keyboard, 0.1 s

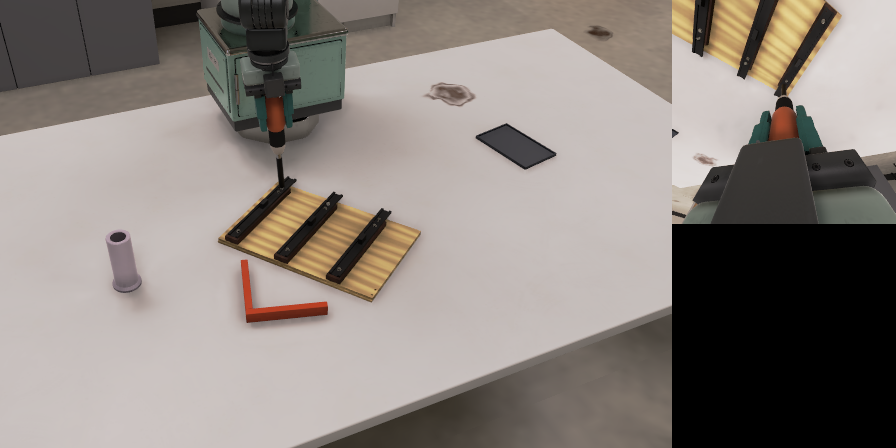R -92 700 1166, 5 99 9, -97 7 -21, 35. Camera 884, 1 63 78, 100 -2 0

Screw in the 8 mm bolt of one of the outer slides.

> x35
